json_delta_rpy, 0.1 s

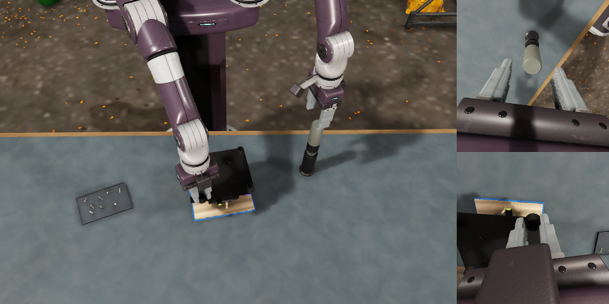R 576 51 143, 9 4 -99, 41 -91 0, 22. L 413 358 267, -1 0 -100, -95 -30 1, 60. Base. Camera 1145 117 1101, -59 1 -81, 2 100 -1

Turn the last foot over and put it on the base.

{"right": {"grip": 0.21}}
